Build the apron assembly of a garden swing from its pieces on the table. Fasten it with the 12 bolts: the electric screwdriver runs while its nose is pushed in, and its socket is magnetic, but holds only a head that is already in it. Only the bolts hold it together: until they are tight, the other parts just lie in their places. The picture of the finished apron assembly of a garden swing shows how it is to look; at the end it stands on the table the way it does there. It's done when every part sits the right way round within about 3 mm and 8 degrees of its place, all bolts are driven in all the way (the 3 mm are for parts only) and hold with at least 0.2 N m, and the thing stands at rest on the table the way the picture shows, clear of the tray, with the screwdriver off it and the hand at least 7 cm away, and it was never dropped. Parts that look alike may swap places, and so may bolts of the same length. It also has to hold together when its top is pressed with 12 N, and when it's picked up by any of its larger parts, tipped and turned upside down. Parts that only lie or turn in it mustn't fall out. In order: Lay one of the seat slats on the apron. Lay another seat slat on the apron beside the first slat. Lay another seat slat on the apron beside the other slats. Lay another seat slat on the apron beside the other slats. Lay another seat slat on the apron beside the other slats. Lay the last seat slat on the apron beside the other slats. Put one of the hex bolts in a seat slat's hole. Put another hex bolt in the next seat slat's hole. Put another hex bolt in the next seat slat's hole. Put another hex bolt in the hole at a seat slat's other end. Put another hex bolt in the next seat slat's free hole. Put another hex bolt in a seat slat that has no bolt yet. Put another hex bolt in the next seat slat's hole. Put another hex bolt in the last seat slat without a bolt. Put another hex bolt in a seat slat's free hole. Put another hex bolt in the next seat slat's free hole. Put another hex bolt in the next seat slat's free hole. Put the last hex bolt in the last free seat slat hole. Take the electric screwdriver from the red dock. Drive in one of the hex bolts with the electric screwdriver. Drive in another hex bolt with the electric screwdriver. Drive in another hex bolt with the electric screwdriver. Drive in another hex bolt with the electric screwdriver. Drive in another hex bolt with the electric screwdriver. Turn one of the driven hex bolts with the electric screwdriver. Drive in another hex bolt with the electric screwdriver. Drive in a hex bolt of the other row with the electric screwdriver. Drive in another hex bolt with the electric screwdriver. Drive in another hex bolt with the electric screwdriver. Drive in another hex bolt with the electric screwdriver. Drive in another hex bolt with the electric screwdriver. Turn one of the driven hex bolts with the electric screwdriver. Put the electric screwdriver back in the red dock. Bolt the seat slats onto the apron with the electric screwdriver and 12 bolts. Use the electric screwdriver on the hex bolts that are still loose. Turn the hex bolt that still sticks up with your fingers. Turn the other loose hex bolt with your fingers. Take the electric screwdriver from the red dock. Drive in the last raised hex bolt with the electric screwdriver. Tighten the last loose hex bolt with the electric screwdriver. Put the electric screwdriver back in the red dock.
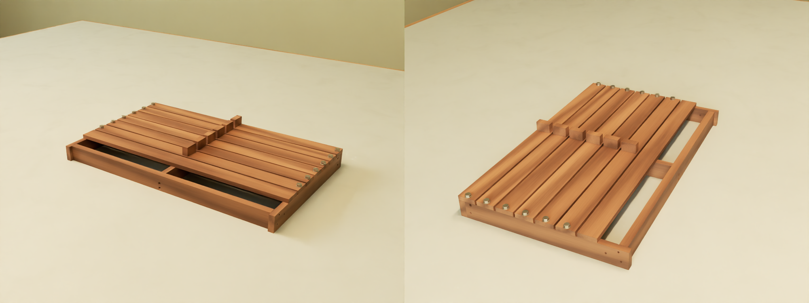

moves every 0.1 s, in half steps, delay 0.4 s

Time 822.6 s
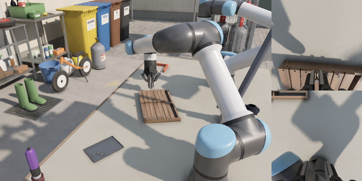C528 R595610583501600500491500600030 L521661567503595470599502517006

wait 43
L500506500
L500510500
L500510500
L500506500
L500504500
L500504500
L500504500
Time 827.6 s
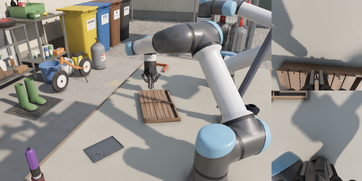C528 R595610583501600500491500600030 L521663567503595470599502517006

hold
hold
hold
hold
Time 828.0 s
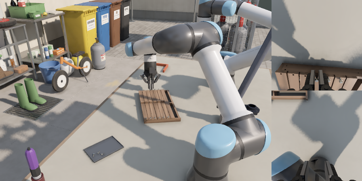C528 R595610583501600500491500600030 L521663567503595470599502517006

hold
hold
hold
hold
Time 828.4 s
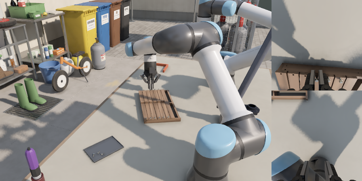C528 R595610583501600500491500600030 L521663567503595469599502517006

hold
hold
hold
hold
L500502500
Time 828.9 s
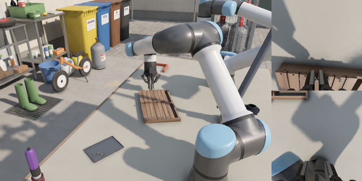C528 R595610583501600500491500600030 L521663567503595469599502517006

hold
hold
L500502500500500500514
L500502500500500500504
